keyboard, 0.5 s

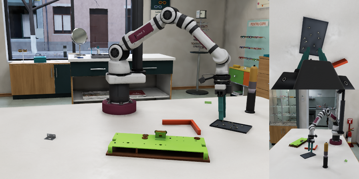R 369 341 1110, 7 100 -5, -50 0 -87, 29. Camera 385, 0 20 98, 100 -1 0

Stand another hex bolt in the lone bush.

> f16 x16
